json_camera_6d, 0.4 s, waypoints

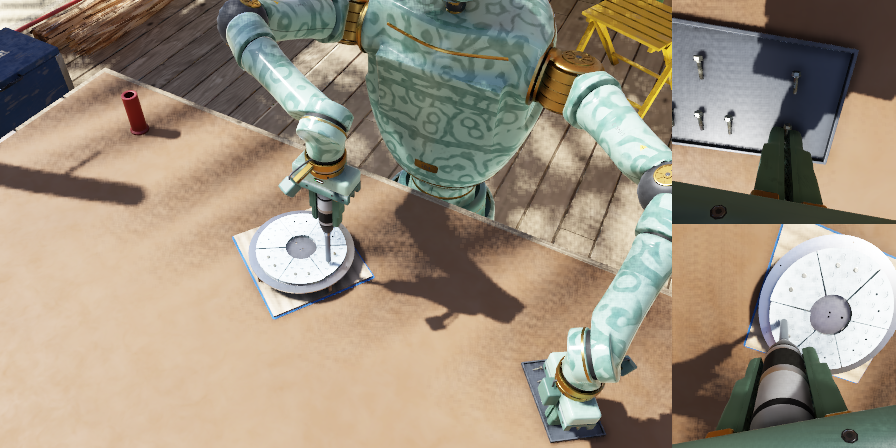R -16 -17 1078, 1 67 74, -87 -37 34, 33. L 369 325 997, 0 66 75, 5 75 -66, 2. Base. Camera 976, 0 -66 -75
{"right": {"position": [-0.016, -0.017, 1.078], "rotation": [-0.501, 0.646, -0.575, -0.865, -0.370, 0.339], "gripper": 0.033}, "left": {"position": [0.369, 0.325, 0.997], "rotation": [0.999, -0.042, 0.035, 0.054, 0.748, -0.662], "gripper": 0.002}, "base": [0.000, 0.000, 0.000]}

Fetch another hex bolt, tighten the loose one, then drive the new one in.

{"right": {"position": [-0.015, -0.014, 1.081], "rotation": [-0.501, 0.647, -0.575, -0.865, -0.370, 0.338], "gripper": 0.023}, "left": {"position": [0.369, 0.326, 0.998], "rotation": [0.999, -0.042, 0.034, 0.054, 0.747, -0.663], "gripper": 0.005}, "base": [0.000, 0.000, 0.000]}
